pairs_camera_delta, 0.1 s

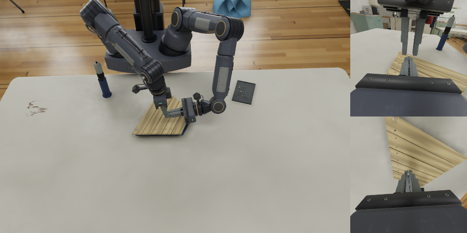R -45 -30 1176, 18 61 77, -10 -77 63, 14. L -35 -9 1202, -98 19 9, -9 -77 63, 2. Base. Camera 1011, -4 -63 -77

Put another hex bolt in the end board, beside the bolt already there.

R: position x=+3 y=+5 z=+7 rotation rx=-0.1 ry=+0.0 rz=-0.1 | L: position x=+0 y=+0 z=+0 grip=-1 | base forward=+0 left=+0 turn_left=+0.0
